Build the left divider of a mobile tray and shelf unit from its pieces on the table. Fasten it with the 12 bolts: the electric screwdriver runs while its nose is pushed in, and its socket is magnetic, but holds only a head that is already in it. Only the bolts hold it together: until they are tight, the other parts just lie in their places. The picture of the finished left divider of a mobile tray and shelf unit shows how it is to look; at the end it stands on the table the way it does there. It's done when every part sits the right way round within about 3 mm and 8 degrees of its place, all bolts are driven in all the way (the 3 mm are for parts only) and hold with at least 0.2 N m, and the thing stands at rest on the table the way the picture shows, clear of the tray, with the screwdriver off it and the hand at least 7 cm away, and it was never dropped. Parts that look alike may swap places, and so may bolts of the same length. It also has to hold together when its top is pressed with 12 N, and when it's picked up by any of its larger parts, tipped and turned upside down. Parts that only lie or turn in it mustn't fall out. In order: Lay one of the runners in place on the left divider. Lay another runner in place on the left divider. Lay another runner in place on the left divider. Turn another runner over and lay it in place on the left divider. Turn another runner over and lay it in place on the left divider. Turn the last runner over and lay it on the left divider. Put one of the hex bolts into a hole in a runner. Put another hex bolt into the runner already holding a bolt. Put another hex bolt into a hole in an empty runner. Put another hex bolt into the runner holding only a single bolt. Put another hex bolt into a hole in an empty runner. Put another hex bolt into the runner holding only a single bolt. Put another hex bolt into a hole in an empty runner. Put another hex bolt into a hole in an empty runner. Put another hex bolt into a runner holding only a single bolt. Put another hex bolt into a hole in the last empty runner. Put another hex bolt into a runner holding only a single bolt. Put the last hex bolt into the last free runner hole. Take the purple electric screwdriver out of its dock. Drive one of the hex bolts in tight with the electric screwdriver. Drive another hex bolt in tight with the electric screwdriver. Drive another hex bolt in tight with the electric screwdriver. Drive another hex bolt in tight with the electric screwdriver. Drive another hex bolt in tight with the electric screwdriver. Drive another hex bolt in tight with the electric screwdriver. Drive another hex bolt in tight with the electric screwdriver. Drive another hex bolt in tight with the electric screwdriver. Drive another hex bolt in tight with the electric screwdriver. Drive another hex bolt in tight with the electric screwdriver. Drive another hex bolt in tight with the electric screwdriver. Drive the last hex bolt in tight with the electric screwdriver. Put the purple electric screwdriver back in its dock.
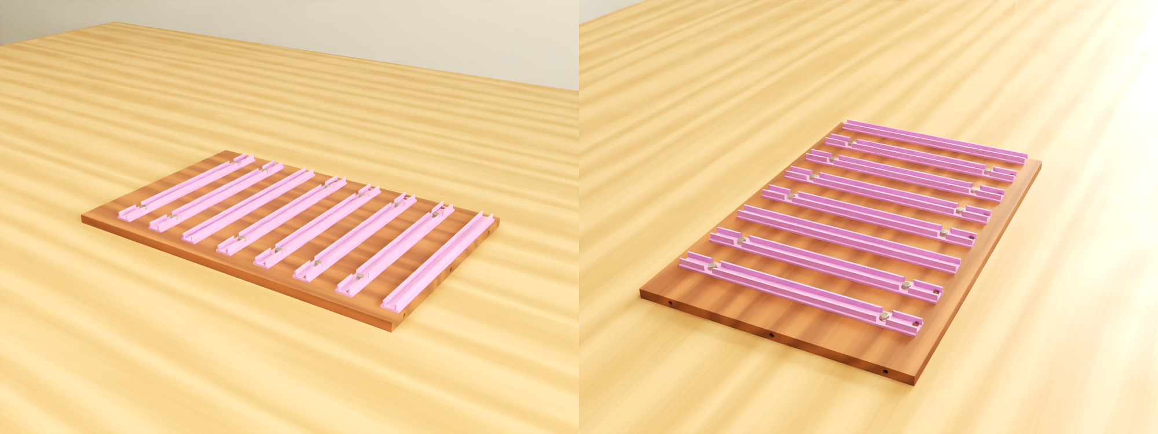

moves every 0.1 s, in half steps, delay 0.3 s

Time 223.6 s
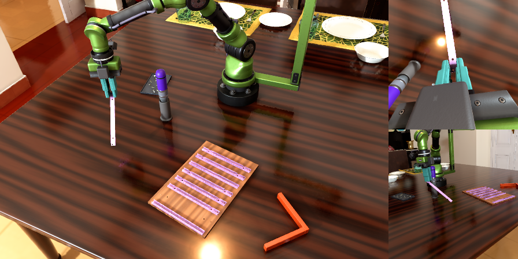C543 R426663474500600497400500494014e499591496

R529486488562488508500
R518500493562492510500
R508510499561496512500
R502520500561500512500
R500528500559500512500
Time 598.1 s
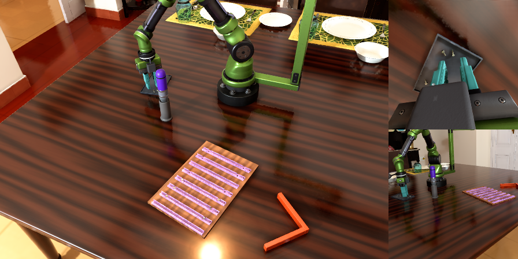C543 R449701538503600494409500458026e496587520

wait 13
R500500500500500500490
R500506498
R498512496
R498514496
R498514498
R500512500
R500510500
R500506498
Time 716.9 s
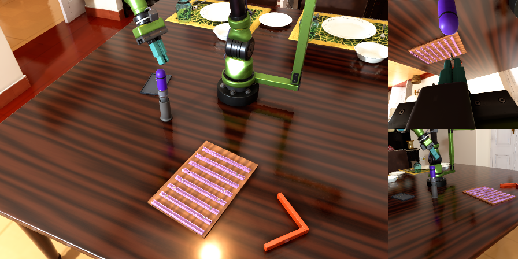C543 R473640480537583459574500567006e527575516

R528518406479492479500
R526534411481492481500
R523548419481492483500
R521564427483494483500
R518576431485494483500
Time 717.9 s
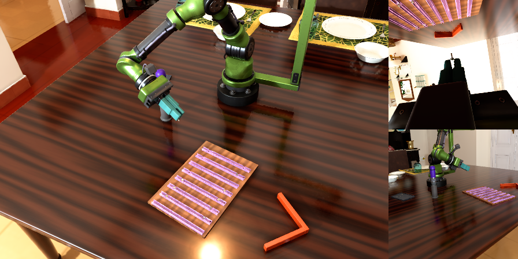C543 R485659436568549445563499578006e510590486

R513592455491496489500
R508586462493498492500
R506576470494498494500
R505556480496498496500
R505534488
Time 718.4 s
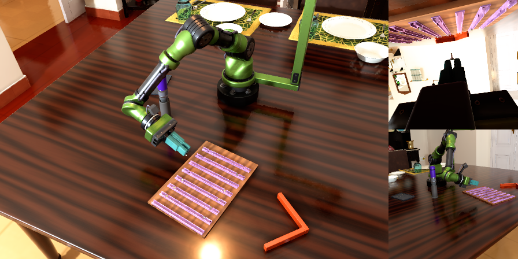C543 R489685422576535445559500581006e500609472

R502516494
hold
hold
hold
hold
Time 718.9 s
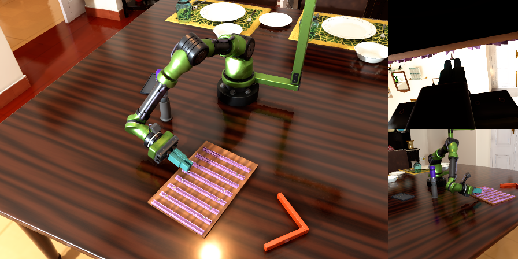C543 R490696418577532445558500581006e496621467

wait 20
R500502500
hold
R500504500
R500504500
R500504500
R498504500
R500506500
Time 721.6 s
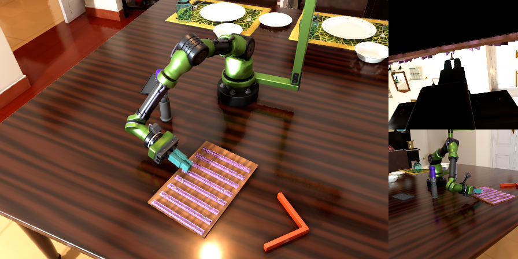C543 R490696418577532445558500581006e496621467

R500506500
hold
hold
hold
hold
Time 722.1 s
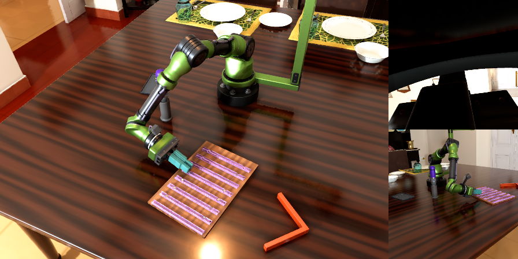C543 R490698418577532445558500581006e496622467

hold
hold
hold
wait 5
R500502500
R500506500
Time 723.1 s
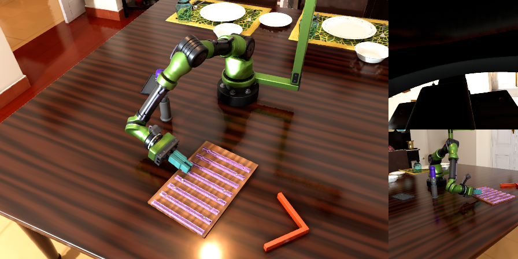C543 R490698418577532445558500581006e496622467

R502508500
hold
R502504502
hold
R500504500
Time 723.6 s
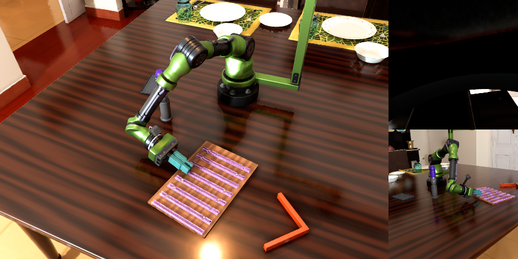C543 R490699418577532445558500581006e495623467

R500504500
hold
hold
hold
hold
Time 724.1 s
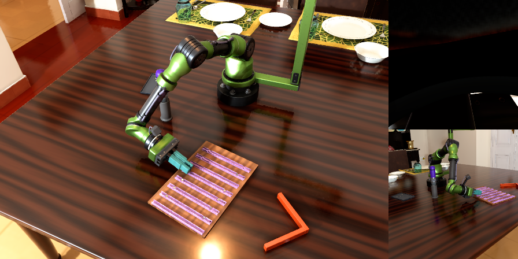C543 R490699418577531445558500581005e495623467

hold
hold
hold
hold
R502502502
hold
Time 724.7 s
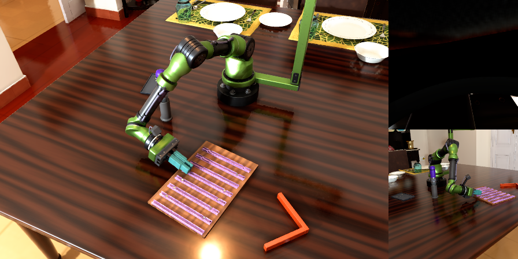C543 R490699418577531445558500581005e495623467

R502502502
hold
R500502500
hold
hold
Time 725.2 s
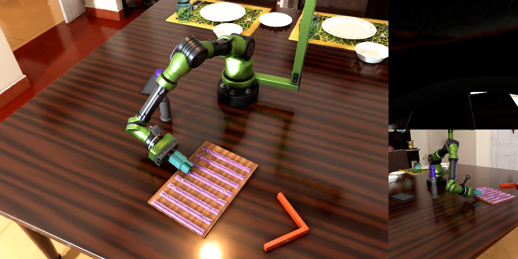C543 R490699418577532444558500581005e495622467

hold
hold
hold
hold
hold
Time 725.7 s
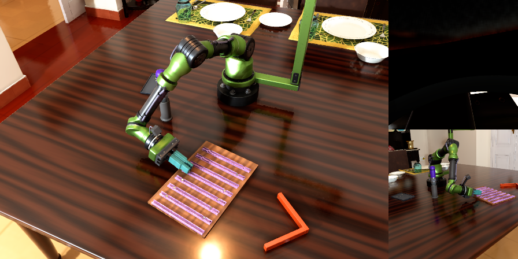C543 R490699418577532445558500581005e495622467

hold
hold
hold
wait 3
R500500500
hold
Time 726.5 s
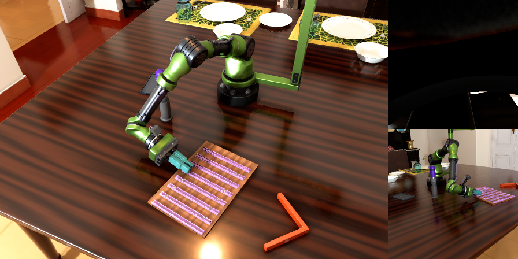C543 R490699418577532445558500581005e495622467

hold
hold
hold
hold
hold
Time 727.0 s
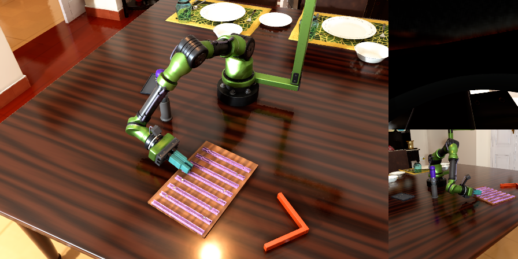C543 R490699418577532445558500581005e495622467

hold
R500498500
hold
hold
hold
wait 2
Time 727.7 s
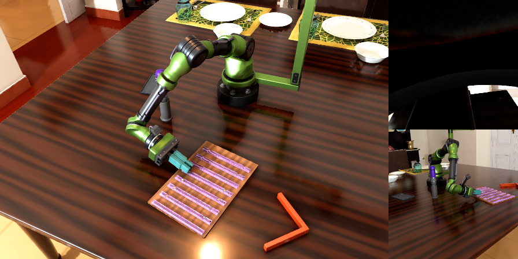C543 R490698418577532445558500581005e495622467

hold
R500500498
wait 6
R500502500
hold
hold
hold
hold
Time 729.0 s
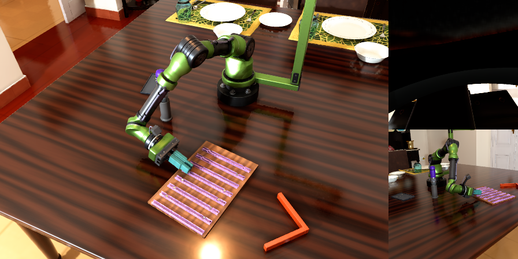C543 R490698418577532445558500581005e495622467

hold
hold
hold
R500500500500500498515
R500500500500500498509
hold
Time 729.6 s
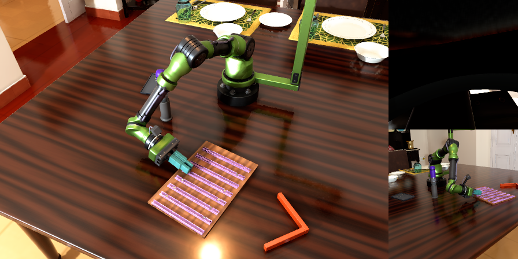C543 R490699418577532445558500581005e495622467

hold
hold
hold
R500500500500500500504
R500496500
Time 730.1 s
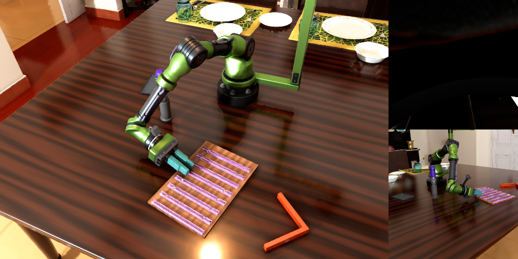C543 R490699418577531445558500581014e495623467

R500490500500500500514
R500486500
R500486500
R500490500
hold
hold
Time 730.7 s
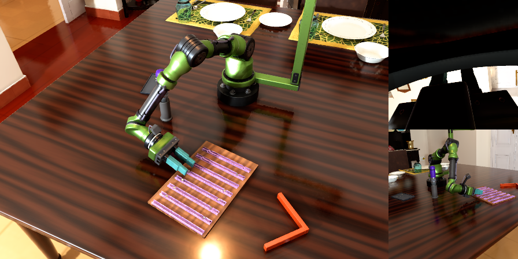C543 R490697418577531445558500581028e496621467

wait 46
R500498500500500502503
R496492504500504502500
R492480507502506502500
R487460513504510502495e517462509
R481440517504516504500
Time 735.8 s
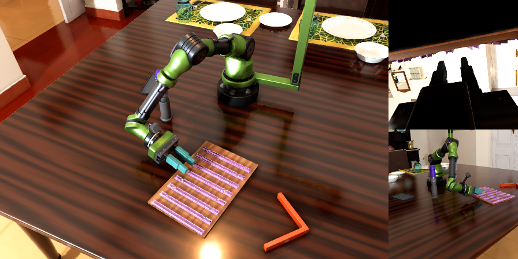C543 R490696418577532445558500581028e496620467

R475420520504522506500
R470410524506524506500
R468406526508524504500
R466406528508526504500
R462408532508530506500e550438541
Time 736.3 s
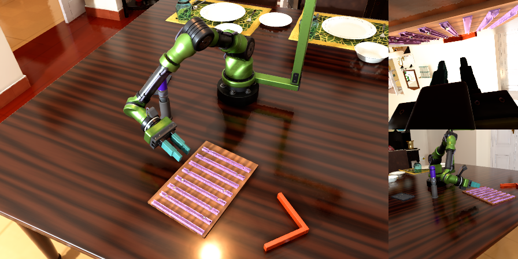C543 R486683422568536436568500573027e501608472

R458410535510532507500
R456414537512534507500
R453420539512538507500
R451434549514546505500
R446450561518552505500e559462552
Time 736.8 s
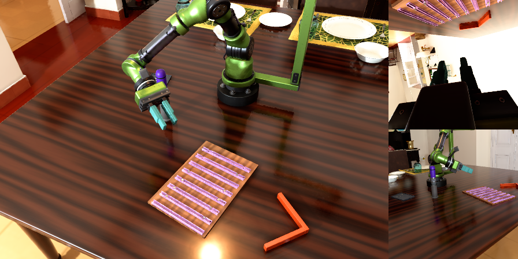C543 R476658430548545424585500553027e514591483

R441468572522558503500
R439482580522562501500
R440492588524566499500e554484529
R446498595524568496500
R452500601525568492500
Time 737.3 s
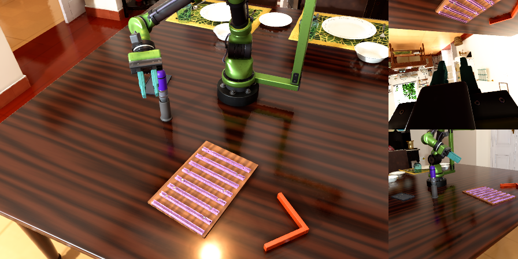C543 R463643444510558419599500512027e529579497

R455500603525570492500
R459502606523570487500
R463504606521570485500
R469506610519572481500
R479506611517574479500
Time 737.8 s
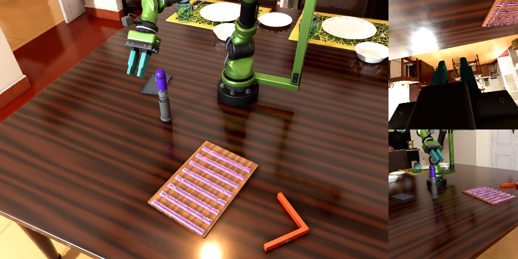C543 R449642470468575441588499452027e542581493

R489504610513574477500
R495502610512574475500
R503504608508574472500
R509506607504574472500
R515510605500572474500
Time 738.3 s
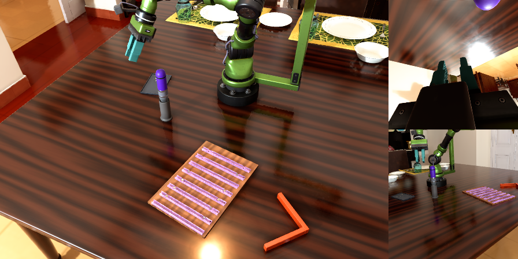C543 R442643498457588481539499408027e536592475

R522518604496570476500
R524534596493566478500
R525550586491562479500
R528568570491554483500
R528580560491548485500
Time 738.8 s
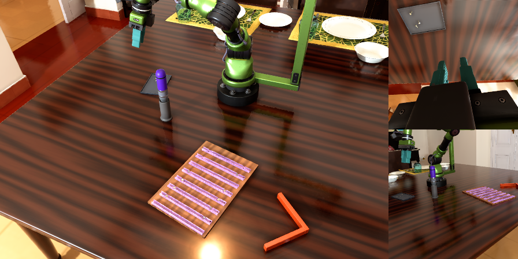C543 R445645527477597506473499404027e517597473

R527590550493540490500
R525596546493534492500
R524598540493532492500
R522596535492530494500
R520596529492526496500
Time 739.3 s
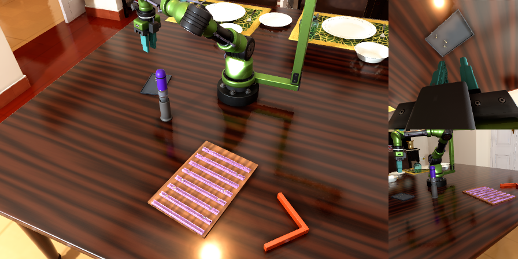C543 R452663545495600504431500428027e497604478

R518596527494524496500
R517586521494520496500
R513572515496516498500
R507548510498510500500
R504528506498506500500
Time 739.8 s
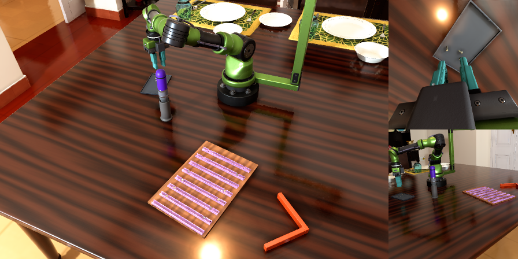C543 R457690554501600497414500449027e482617484

R502512504
R500504500
R500500500
hold
hold
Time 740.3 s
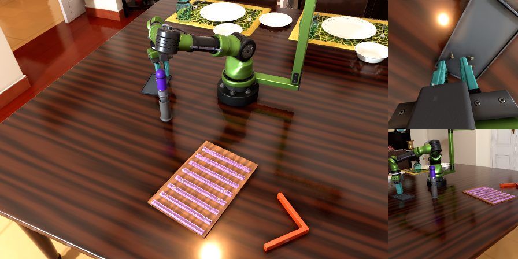C543 R459702557502600494410500456027e476624488

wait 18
R500500500500500500486
R500502502500506500500
R500506504500510500500
R500506504500508500500
hold
R502502500
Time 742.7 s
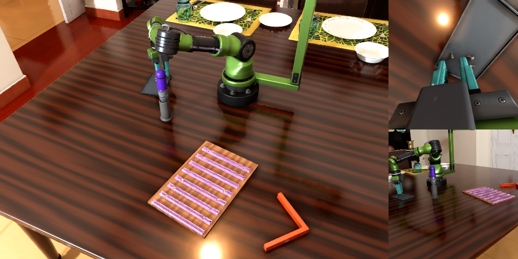C543 R459702557502600494409500458027e476624488

R502504500
R502506500
R500508500
R500510500
R500508500
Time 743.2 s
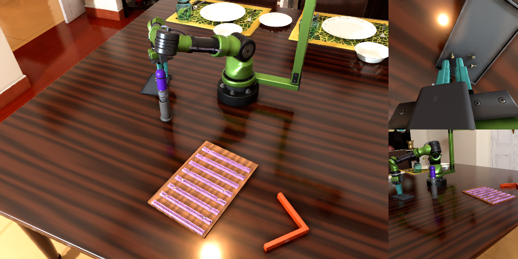C543 R459703558502600494408500461013e475625488

hold
hold
R498500500
hold
hold
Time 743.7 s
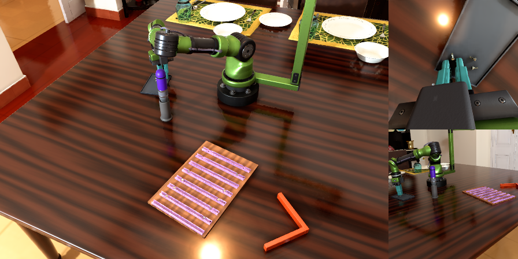C543 R460705558502600494408500461013e474626488

hold
R500502500
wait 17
R500498500500500500497
hold
R500498500
hold
hold
hold
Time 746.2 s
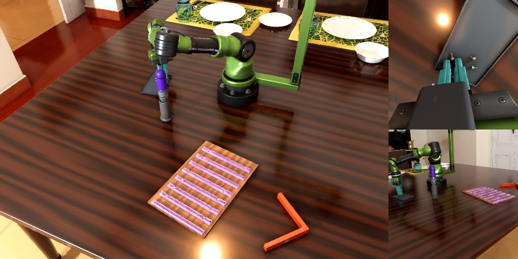C543 R459704558502600494408500461009e474626488

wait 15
R498500500
hold
hold
hold
hold
hold
hold
hold
hold
hold
hold
hold
hold
hold
R500500498
hold
hold
hold
hold
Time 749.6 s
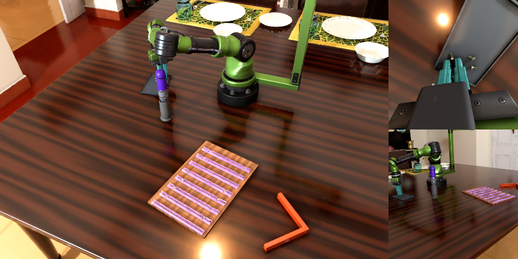C543 R459704558502600494408500461009e474626488

hold
hold
hold
hold
hold
hold
hold
R500500500500500500497
hold
hold
hold
hold
hold
R500500500500500500509
hold
hold
hold
R500500500500500500509
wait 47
R500500500500500500504
R500496498
R498488498
R496472494502496500500
R493456488504490500500
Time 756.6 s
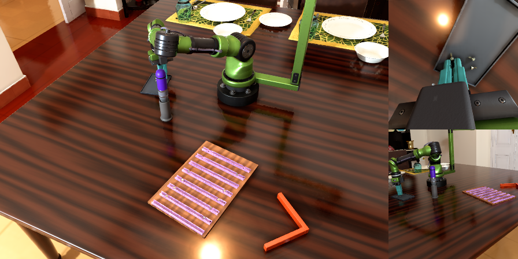C543 R459704557502600494408500461006e475626488

R487436477506482502500
R482418467506476504500
R479410459508472504500
R477410454508470504500
R475408450508468504500
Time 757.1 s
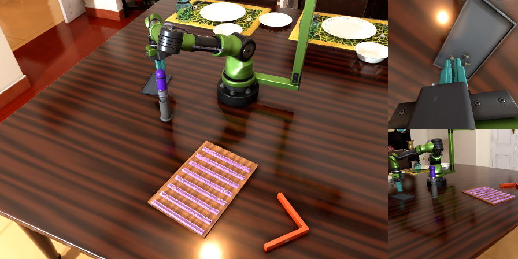C543 R457695555501600497411500454006e480621484

R475406450508466506500
R475408444507462508500
R476410438507460508500
R478414431507458510500
R481420423507454512500
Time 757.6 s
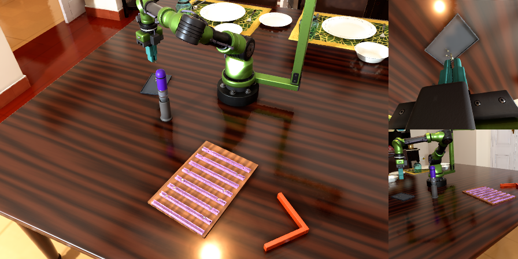C543 R451670542496600504427500431005e497608475

R488430411507448514500
R494442401507446516500
R501458394505442518500
R505476388503438520500
R513486387499436520500
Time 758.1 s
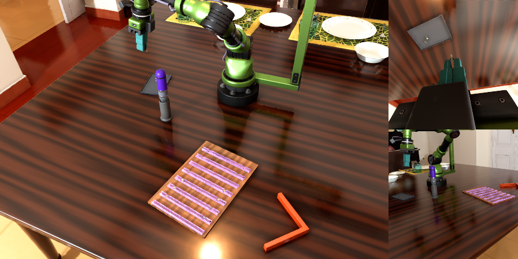C543 R446648523483598507461500408005e517600470

R519490389497434520500
R527494391495434520500
R533496394493434520500
R541500394491434519500
R549502395489436517500
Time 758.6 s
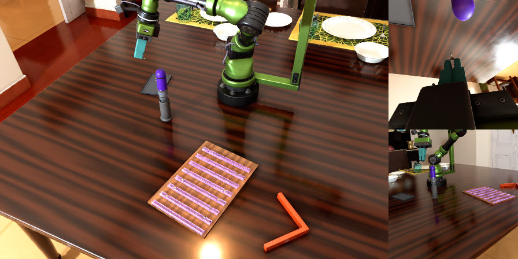C543 R449641494464593493518500402006e541599468

R556502399485436515500e556492528
R564500406483436513500e543504513
R567502414483438511500e532514500
R571510420483438511500e524518494
R575520425482438507500e517516491
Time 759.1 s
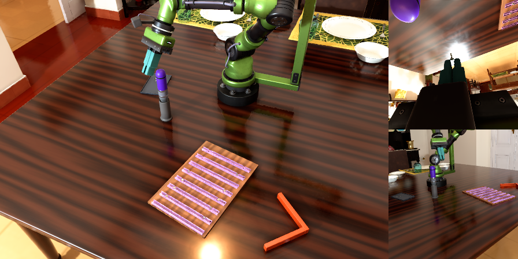C543 R461641466462584462570500429005e559596474

R577530429482440505500e509516489
R576540433482444503500e503518484
R580544435482446501500e501522480
R578550443482448499500e493508490
R573558450484448497500
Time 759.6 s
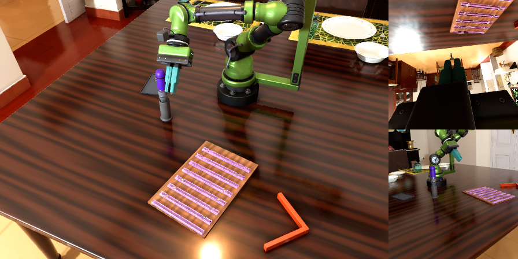C543 R480645445485573433598500478005e566601473

R573564458484450495500
R572568468486454495500
R572570472486456495500
R574568473486456495500
R574568477488458493500
